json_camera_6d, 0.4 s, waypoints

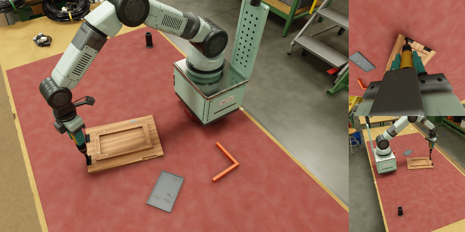R -347 79 920, 0 66 75, -79 -46 41, 32. Camera 1690, -1 -65 -76
{"arm": {"position": [-0.347, 0.079, 0.920], "rotation": [-0.617, 0.590, -0.521, -0.787, -0.463, 0.408], "gripper": 0.032}}

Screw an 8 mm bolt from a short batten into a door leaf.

{"arm": {"position": [-0.346, 0.080, 0.918], "rotation": [-0.617, 0.589, -0.523, -0.787, -0.462, 0.408], "gripper": 0.000}}
